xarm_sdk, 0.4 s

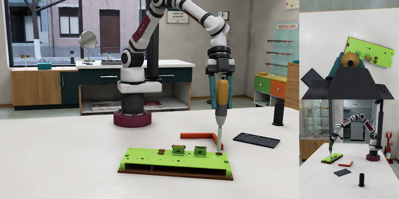R 497 182 184, 37 -7 -93, -17 -99 0, 35. Camera 1318 -231 385, -95 22 -20, 23 97 1
arm.set_servo_cartesian([496.9, 182.3, 184.5, 179.8, -22.2, -9.6])
arm.set_gripper_position(368)

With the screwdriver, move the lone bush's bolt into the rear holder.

arm.set_servo_cartesian([499.4, 181.8, 180.4, 179.8, -22.2, -9.6])
arm.set_gripper_position(3)
